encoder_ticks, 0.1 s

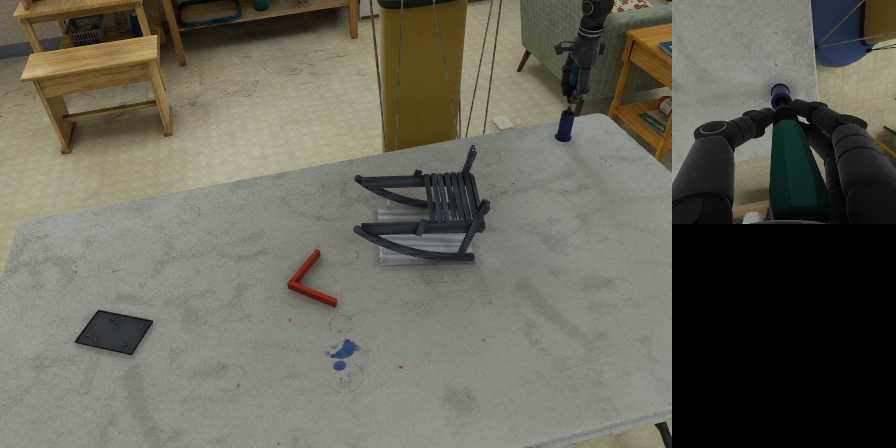R joints 88 -6 -114 100 -67 -2 30, 519 235 156, -7 -1 -100, -97 25 6, 18, tips 0 -23 176, 15 17 177, -15 18 177. Torso joints 870. Base. Camera 1865 -703 1038, -74 11 -66, 21 97 -7
3053,1982,753,3190,1289,2027,2386,18,0,-23,176,15,17,177,-15,18,177,870,0,0,2048

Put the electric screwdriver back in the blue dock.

3054,1979,739,3188,1305,2024,2387,2,0,-3,168,15,-1,170,-15,0,170,862,0,0,2048
